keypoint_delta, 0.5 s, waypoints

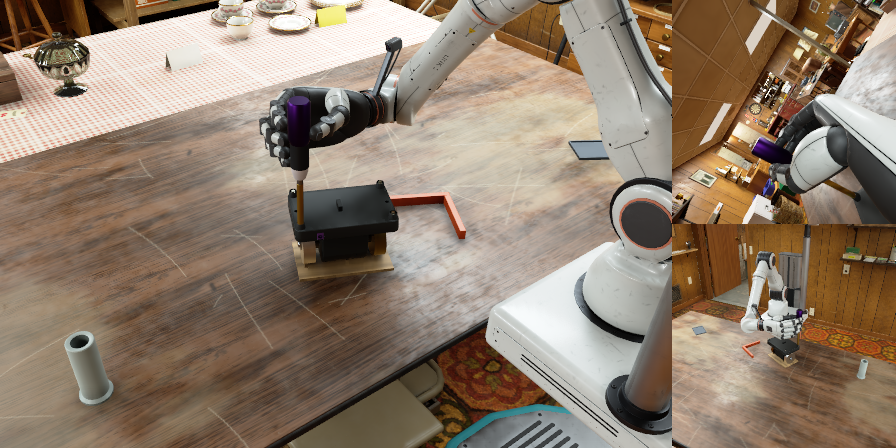R -58 474 873, -17 -15 -97, -98 -2 17, 27, tips 21 38 177, 30 87 178, 6 86 178, -17 85 172, -39 83 155. Camera 766, 0 60 80, 100 0 0

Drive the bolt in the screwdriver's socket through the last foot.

R500502500487501502515502497t500535489i498476491m501489495r500496499l500500500
